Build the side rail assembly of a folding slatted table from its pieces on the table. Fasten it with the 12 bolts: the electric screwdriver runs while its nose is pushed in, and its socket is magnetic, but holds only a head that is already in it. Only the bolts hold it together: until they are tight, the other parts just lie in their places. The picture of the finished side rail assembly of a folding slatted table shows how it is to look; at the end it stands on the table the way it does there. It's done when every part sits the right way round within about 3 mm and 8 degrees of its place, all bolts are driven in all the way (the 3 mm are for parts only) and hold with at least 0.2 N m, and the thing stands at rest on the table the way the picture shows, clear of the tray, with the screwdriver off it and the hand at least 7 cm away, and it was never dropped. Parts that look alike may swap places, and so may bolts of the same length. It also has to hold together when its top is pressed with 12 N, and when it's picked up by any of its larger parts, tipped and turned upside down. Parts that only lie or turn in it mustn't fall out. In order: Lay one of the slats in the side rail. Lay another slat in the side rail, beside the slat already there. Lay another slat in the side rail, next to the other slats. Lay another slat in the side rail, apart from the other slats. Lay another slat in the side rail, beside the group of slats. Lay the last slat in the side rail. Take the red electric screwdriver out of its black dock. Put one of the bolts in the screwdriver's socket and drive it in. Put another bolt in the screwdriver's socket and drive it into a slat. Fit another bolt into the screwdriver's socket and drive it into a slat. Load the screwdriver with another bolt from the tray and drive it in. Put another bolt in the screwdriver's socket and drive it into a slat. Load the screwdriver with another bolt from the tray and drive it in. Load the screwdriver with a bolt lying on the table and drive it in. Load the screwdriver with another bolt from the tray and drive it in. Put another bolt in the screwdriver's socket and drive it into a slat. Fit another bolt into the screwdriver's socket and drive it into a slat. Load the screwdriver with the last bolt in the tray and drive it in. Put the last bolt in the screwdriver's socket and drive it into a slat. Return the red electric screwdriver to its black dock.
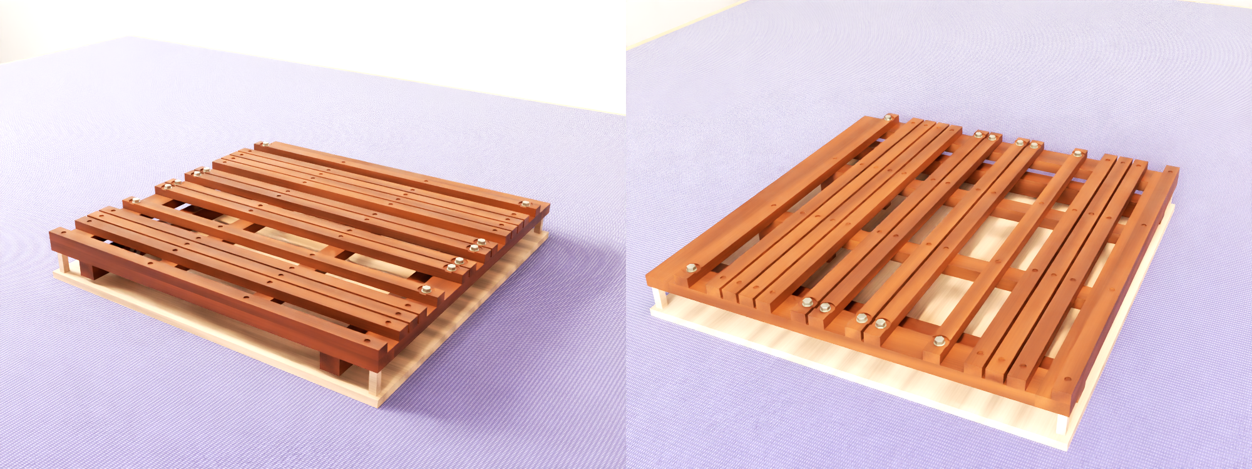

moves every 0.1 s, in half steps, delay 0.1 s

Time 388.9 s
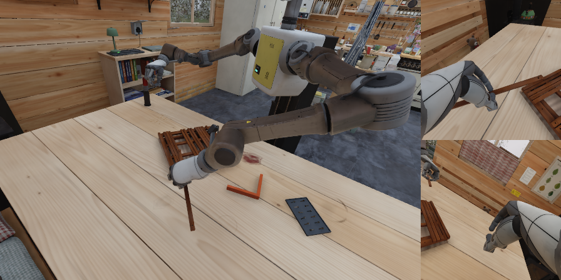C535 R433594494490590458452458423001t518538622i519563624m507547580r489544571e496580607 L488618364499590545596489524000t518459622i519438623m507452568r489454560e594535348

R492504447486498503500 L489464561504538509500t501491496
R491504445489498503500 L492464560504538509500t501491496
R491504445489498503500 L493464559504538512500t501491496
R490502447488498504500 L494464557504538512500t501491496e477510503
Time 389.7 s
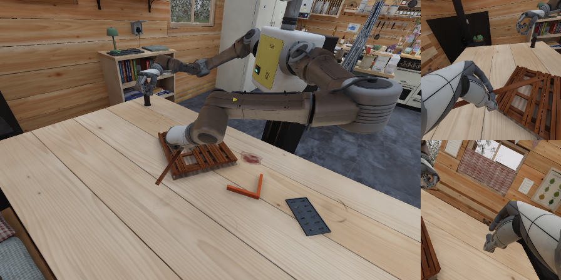C535 R429596471488582444457445428001t518538622i519563624m507547580r489544571e493589589 L484605387509589545596505472000t518459622i519438623m507452568r489454560e589538349

R491504448488500504500 L500466551503536514500t501491496
R492504447488498504500 L501466549502536515500t501491496
R492504447488498504500 L501466549502536515500t501491496
R491504448488498504500 L500464551502536515500t501491496
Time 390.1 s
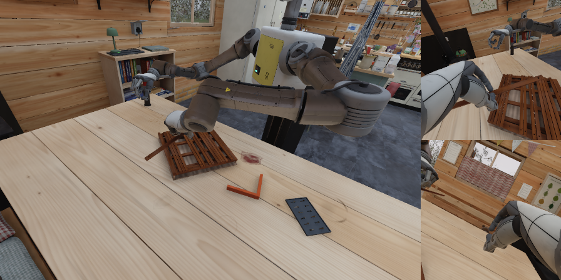C535 R426597457487576436460437433001t518538622i519563624m507547580r489544571e492593577 L484597399511590543581517445000t518459622i519438623m507452568r489454560e583541349

R492502451489498503500 L501464552501536517500t501491496
R493502454491500504500 L501464552501536517500t501491496
R494502459493500503500 L504464556502534515500t501491496
R495502462495500501500 L505460561502534515500t501491496e460510509
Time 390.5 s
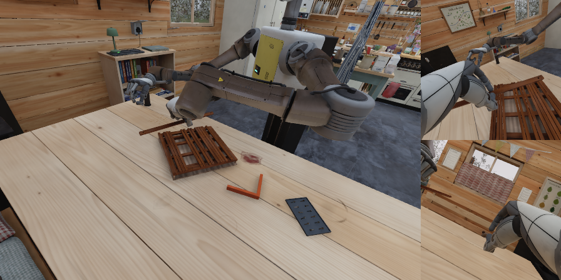C535 R424598447487572431462432437001t518538622i519563624m507547580r489544571e490593567 L483590410510591541562526426000t518459622i519438623m507452568r489454560e577545351

R493498468e489494468 L506456564502532515500t501492496
R496500472497500501500 L507454567502526513500
R497498477 L505456561502516508500
R501500479499500502500 L505466550501510505500
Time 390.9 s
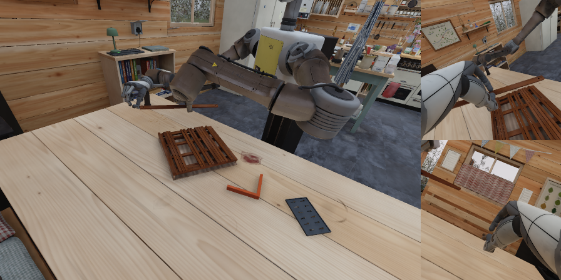C535 R423598440487570430462431438001t518538622i519563624m507547580r489544571e489592562 L484581424509591540544532416000t518459622i519438623m507452568r489454560e570544352

R500498484 L503474534
R500498493 L501486517
hold
hold
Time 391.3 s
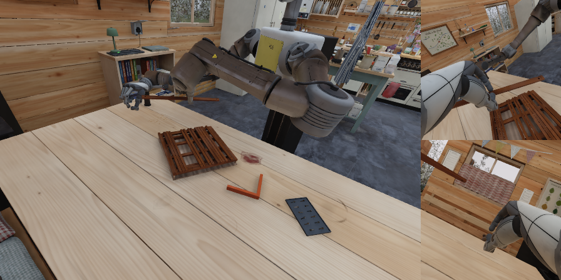C535 R422598437486570430462431438001t518538622i519563624m507547580r489544571e488592559 L484578428509591540542533415000t518459622i519438623m507452568r489454560e568544353

hold
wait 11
Lt501491497
Lt501491497
hold
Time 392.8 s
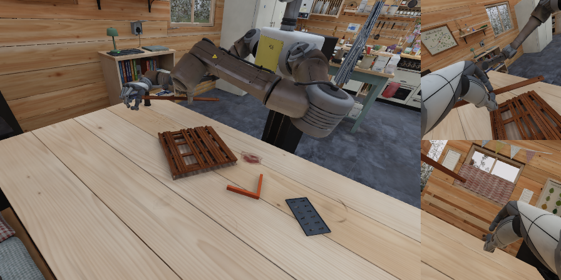C535 R422598438486570430462431438001t518538622i519563624m507547580r489544571e489592559 L484578428509591540542533415000t518459622i519438623m507452568r489454560e568544352

Lt501491496
Lt501491496
Lt501491496
Lt501491496
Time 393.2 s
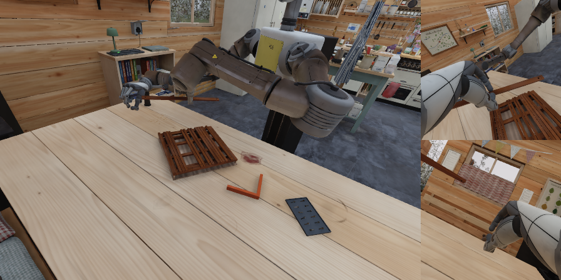C535 R422598438486570430462431438001t518538622i519563624m507547580r489544571e489592559 L484578428509591540542533415000t518459622i519438623m507452568r489454560e568544353

Lt501491496
Lt501491496
Lt501491496
Lt501491496
Lt501491496
Lt501491496
Lt501491496
Lt501491496
Lt501491496
Lt501491496
Lt501491496
Lt501491496
Lt501491496
Lt501491496
Lt501491496
Lt501491496
Lt501491496
Lt501491496
Lt501491496
Lt501491496
Lt501491496
Lt501491496
Lt501491496
Lt501491496
Lt501491496
R504498505 L500496507500502500500t501491496
R509500512 L496492514497506501500t501491496
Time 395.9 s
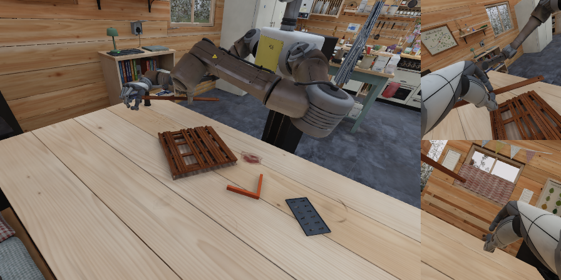C535 R423598438486570430462431438001t518538622i519563624m507547580r489544571e489592559 L484578428509591540541533415000t518459622i519438623m507452568r489454560e568544353

R515500521 L490496520492512502500t501491496
R519494527502500501500 L490510517487520506500t501491496
R521484531506498501500 L491526511484528507500t501491496
R523472532508498502500 L494538506483532506500t501491496
